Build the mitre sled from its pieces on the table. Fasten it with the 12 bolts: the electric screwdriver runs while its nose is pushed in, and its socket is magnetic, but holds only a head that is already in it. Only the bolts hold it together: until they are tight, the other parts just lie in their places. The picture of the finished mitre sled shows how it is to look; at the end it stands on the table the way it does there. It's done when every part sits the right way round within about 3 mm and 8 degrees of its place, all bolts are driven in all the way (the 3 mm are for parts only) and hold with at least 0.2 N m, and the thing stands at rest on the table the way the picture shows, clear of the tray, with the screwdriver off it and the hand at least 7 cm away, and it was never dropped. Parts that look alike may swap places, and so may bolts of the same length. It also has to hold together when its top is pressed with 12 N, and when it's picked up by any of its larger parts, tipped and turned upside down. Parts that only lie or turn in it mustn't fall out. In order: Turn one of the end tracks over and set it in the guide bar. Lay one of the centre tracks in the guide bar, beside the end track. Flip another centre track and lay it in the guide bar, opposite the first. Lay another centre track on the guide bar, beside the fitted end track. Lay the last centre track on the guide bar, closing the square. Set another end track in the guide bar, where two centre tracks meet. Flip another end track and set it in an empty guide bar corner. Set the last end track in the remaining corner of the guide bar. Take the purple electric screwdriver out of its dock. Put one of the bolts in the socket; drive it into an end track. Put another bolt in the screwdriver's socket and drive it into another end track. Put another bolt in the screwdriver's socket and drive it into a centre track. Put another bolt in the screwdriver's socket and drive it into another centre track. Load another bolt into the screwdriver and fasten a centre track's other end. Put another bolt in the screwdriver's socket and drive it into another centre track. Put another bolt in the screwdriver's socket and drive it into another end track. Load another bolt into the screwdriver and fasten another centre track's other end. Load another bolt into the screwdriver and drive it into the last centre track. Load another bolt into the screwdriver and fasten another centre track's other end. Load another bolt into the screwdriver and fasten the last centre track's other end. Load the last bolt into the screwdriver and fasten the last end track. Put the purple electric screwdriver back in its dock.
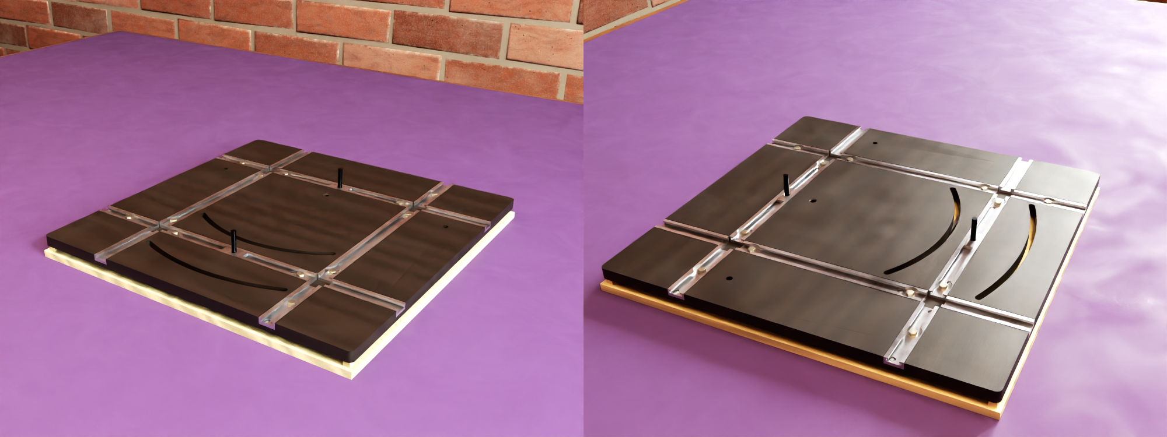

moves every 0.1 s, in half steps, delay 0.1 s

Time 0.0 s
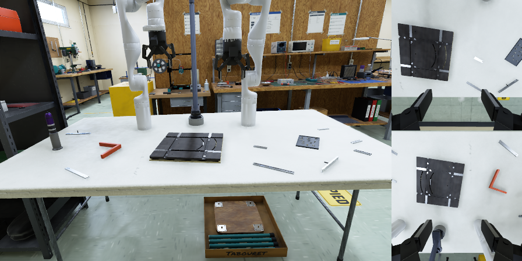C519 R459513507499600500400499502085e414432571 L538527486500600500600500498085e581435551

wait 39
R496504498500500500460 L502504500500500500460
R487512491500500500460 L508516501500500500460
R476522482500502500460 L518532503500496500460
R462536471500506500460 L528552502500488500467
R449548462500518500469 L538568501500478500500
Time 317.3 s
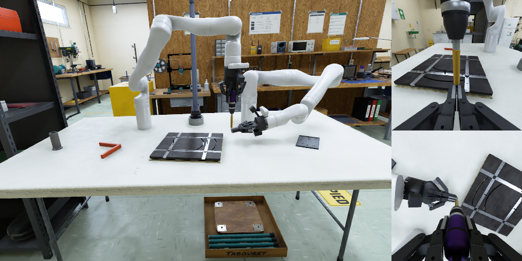C519 R541553504499600500404499472031e463471514 L544590504402522502502500600001e678534542

hold
R500500498
R500496500500502500500
R500494500500512500500
R500496500498526500500
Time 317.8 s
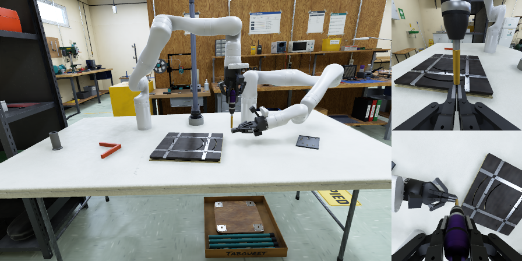C519 R541553504499600500403499475031e464471514 L544591504403522502502500600001e678534542

R500500500498524500500
R500504498498512500500
R498504498
R498502498500500500500
R498500498
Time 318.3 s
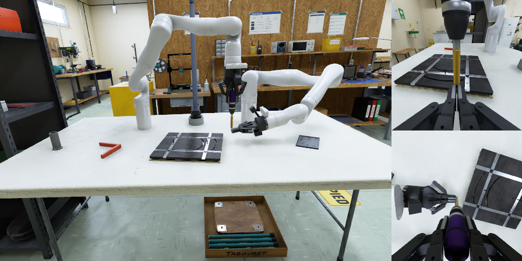C519 R541553504499600500401499489031e464470515 L544591504403522502502500600001e678534542

R500494500
R502494500498512500500
R502496500498528500500
R500500500500526500500
R500504500
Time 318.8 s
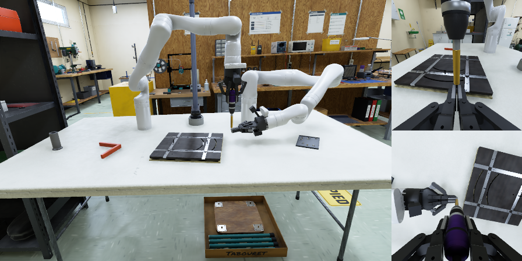C519 R541553504499600500400499498031e464470516 L544590504402522502502500600001e678534542

R500504500
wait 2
R500498500
hold
R500498500498500500500
hold
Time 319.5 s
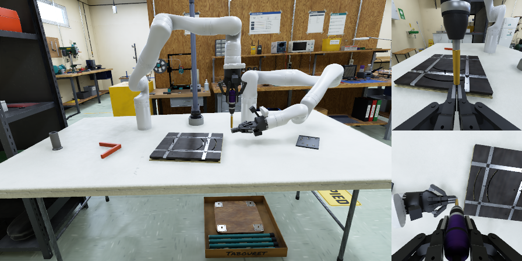C519 R541553504499600500400499503031e464470516 L544591504403522502502500600001e678534542

hold
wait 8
R500496500
R500494500
hold
hold
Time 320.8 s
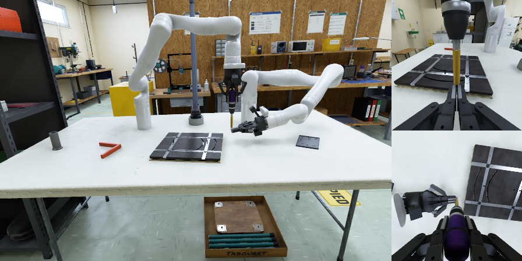C519 R541553504499600500400499503031e464470516 L544590504403522502502500600001e678534542

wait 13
R500500500
R500502500 L500502500500500500508
hold
Re497506492
R498500500
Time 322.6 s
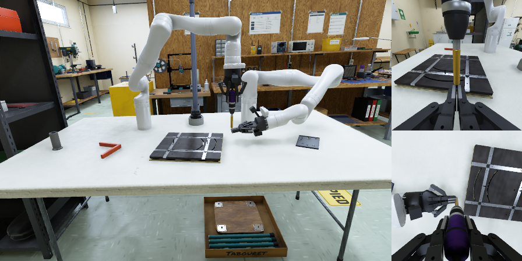C519 R541553504499600500400499503031e464469516 L544591504402522502502500600002e678535542

hold
hold
hold
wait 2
R500496498
R500492498
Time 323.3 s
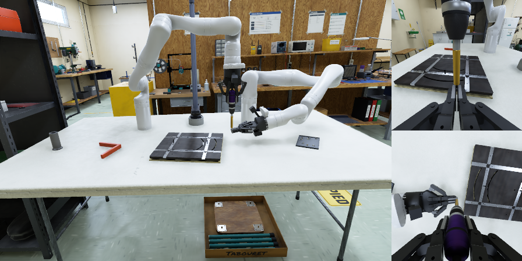C519 R541553504499600500400499503031e463470515 L543591504402522502502500600002e678535542

R500488500
R500484500
R502480500
R500484502
R500490502
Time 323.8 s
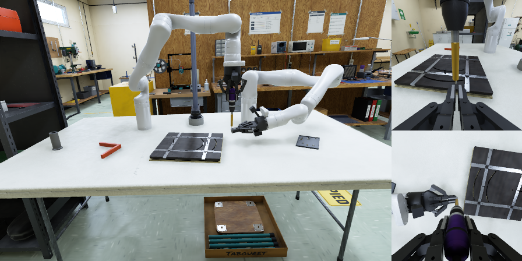C519 R541550504499600499400499503031e463470516 L544591504402522502502500600004e678535542

R502500498
hold
hold
hold
hold
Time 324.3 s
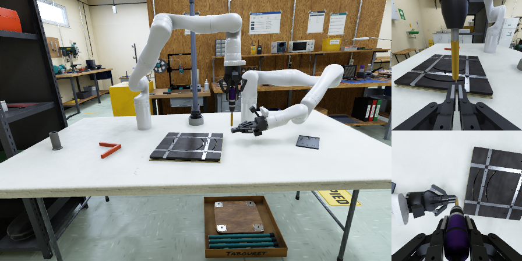C519 R541550503499600499400499503031e464470516 L544591504402522502502500600004e678535542

hold
R498496502
R498490502
R500488502
hold
R500500502502500500500
